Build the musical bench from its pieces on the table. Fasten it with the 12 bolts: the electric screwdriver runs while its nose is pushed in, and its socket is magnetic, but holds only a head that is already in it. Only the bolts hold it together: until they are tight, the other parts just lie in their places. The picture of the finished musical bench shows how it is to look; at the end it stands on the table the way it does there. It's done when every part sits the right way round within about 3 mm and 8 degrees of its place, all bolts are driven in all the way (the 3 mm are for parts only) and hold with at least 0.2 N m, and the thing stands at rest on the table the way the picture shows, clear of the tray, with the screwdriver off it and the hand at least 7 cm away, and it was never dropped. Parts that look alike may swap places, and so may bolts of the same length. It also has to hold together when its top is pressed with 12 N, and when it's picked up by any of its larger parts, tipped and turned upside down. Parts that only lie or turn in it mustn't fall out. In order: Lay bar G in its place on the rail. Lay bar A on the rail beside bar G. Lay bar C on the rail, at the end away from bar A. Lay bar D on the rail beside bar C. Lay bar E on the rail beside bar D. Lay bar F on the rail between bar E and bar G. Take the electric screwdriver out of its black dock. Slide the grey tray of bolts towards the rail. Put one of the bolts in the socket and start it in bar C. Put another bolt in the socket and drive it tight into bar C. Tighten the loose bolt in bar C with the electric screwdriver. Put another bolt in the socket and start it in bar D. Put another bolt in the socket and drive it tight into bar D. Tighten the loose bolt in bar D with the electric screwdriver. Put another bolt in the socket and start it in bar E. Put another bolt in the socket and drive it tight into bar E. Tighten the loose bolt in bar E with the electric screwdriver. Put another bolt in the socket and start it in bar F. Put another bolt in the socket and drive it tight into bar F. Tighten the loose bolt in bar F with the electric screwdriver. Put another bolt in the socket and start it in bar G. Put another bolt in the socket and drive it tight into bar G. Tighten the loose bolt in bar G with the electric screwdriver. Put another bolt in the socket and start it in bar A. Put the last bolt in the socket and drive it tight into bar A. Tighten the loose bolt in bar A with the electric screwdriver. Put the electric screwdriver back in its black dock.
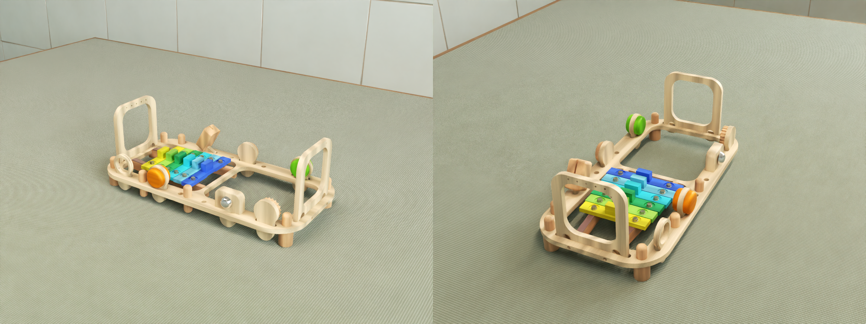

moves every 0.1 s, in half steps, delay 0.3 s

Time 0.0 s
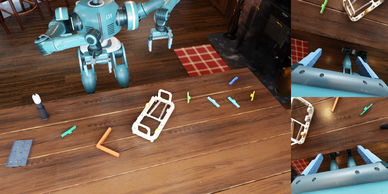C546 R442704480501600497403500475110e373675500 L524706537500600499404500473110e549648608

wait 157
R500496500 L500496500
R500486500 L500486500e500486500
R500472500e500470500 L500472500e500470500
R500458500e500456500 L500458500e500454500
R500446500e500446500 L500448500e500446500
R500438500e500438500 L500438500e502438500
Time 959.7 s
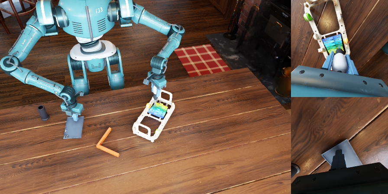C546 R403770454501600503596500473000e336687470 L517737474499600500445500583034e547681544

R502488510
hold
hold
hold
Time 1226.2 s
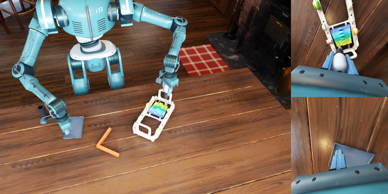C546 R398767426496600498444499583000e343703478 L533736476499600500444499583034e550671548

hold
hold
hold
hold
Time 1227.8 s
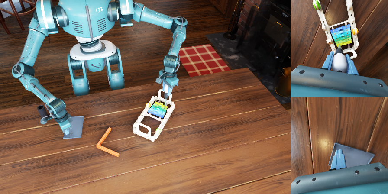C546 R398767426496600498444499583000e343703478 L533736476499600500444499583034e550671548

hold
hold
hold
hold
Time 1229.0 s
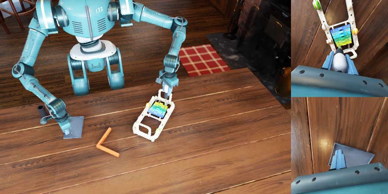C546 R398767426496600498444499583000e343703478 L533736476499600500444499583034e550671548

R499502496
R499508496
R500508498
hold
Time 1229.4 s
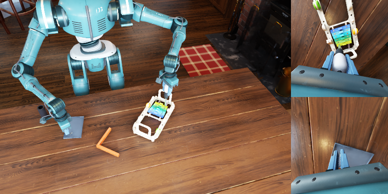C546 R398766426497600498444500583008e342703478 L533736476499600500444499583034e550671548

R500502500
hold
hold
hold
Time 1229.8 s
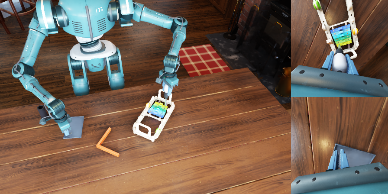C546 R397767425497600498445500583008e343703478 L533736476499600500444499583034e550671548

hold
hold
hold
hold
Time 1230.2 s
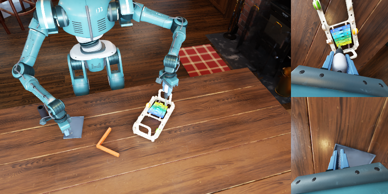C546 R397767425497600498444500583008e343703478 L533736476499600500444499583034e550671548

hold
hold
hold
hold
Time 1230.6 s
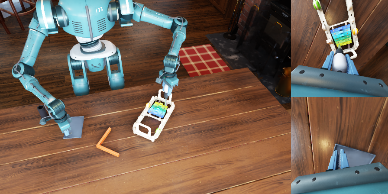C546 R397767425497600498444500583008e343703478 L533736476499600500444499583034e550671548

hold
hold
hold
hold
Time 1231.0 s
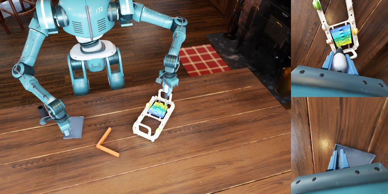C546 R397767425497600498444500583008e343703478 L533736476499600500444499583034e550671548

hold
hold
hold
hold
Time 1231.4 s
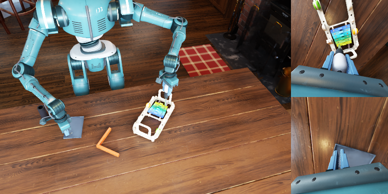C546 R397767425497600498444500583008e343703478 L533736476499600500444499583034e550671549

hold
hold
hold
R500502502
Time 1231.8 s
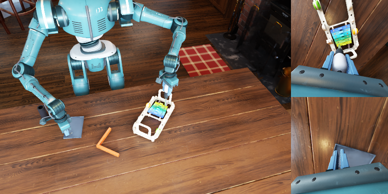C546 R397767425497600498444500583008e343703478 L533736476499600500444499583034e550671549

R503504504
R507506505
R507506505
R507506505
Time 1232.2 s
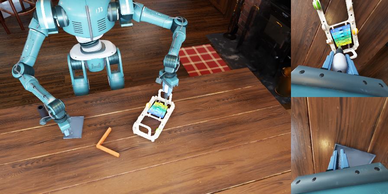C546 R397767425497600498444500583008e343703478 L533736476499600500444499583034e550671549

R507506505
R507508505
R503510504
R500510502
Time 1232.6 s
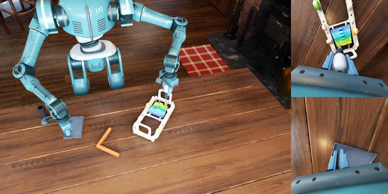C546 R399769426497600498444500583008e344704478 L533736476499600500444499583034e550671549

R500510500
R500508500
R500508500
R500508498
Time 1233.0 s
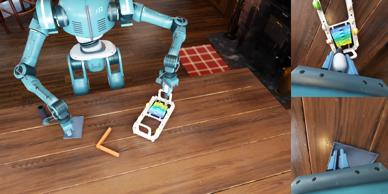C546 R400771427497600498444500583008e344705479 L533736476499600500444499583034e550671548

R500500500
hold
hold
hold
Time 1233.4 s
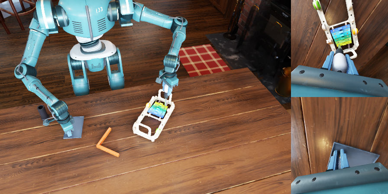C546 R400772427497600498444500583008e345705479 L533736476499600500444499583034e550671548

hold
hold
R500500500500500500492
hold
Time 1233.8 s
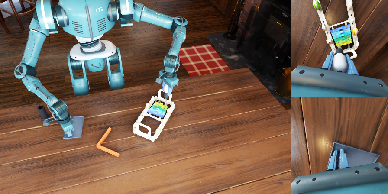C546 R400772427497600498444500583008e345705479 L533736476499600500444499583034e550671549

hold
hold
R500498500
R500496498
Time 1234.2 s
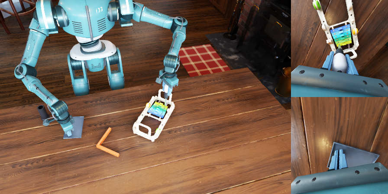C546 R400772427497600498444500583002e345705479 L533736476499600500444499583034e550671548

R498490498
R498484500
R500484500
hold
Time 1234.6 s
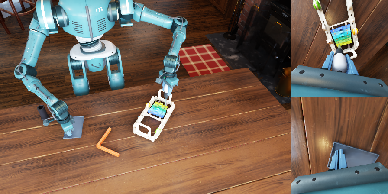C546 R400771427497600498444500583002e345705479 L533736476499600500444499583034e550671548

hold
R500500502
hold
hold
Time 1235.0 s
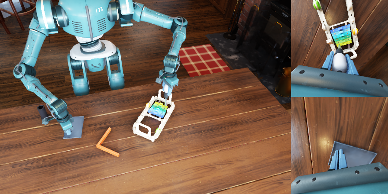C546 R399769427497600498445500583002e344704478 L533736476499600500444499583034e550671548

hold
hold
hold
hold
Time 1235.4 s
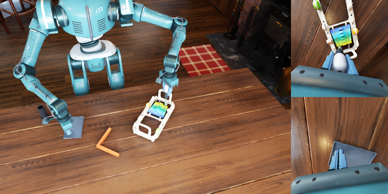C546 R400769427497600498444500583002e344704479 L533736476499600500444499583034e550671548

hold
hold
hold
hold
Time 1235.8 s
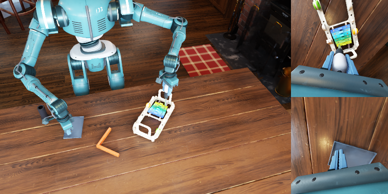C546 R400769427497600498444500583002e344704479 L533736476499600500444499583034e550671548

hold
hold
hold
hold
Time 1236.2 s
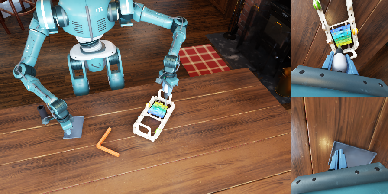C546 R400769427497600498444500583002e344704479 L533736476499600500444499583034e550671548

hold
hold
hold
hold
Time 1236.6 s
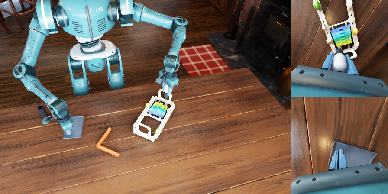C546 R400769427497600498444500583002e344704479 L533736476499600500444499583034e550671548

hold
hold
hold
hold
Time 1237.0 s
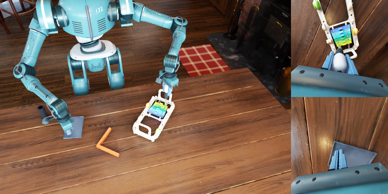C546 R400769427497600498444500583002e344704479 L533736476499600500444499583034e550671548

hold
hold
hold
hold
